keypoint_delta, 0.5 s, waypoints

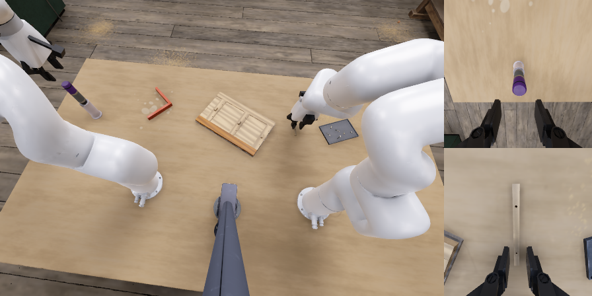R 335 743 455, 0 100 -1, 100 0 -6, 25. L -594 510 532, 0 100 0, -12 0 -99, 50. Camera 785, 0 91 41, 100 0 0

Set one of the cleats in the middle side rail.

R497515499499501502499501502 L500500500
